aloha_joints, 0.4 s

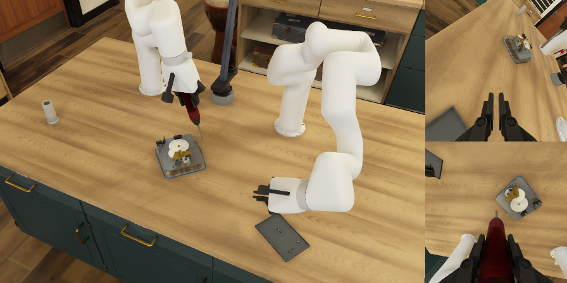R joints 25 13 20 90 8 78 41, 427 70 1065, -15 15 -98, 1 -99 -16, 36. L joints -31 34 7 102 40 84 -101, 530 368 863, -15 -81 -56, -80 -23 55, 8. Camera 1240 533 1739, -67 -31 -68, -43 90 0
[-0.539, 0.595, 0.127, 1.772, 0.690, 1.471, -1.765, 0.09, 0.438, 0.228, 0.345, 1.565, 0.143, 1.361, 0.719, 0.41]

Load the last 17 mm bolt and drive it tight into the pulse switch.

[-0.354, 0.585, 0.004, 1.627, 0.418, 1.352, -1.297, 0.11, 0.472, 0.479, 0.360, 1.241, 0.183, 1.434, 0.742, 0.23]
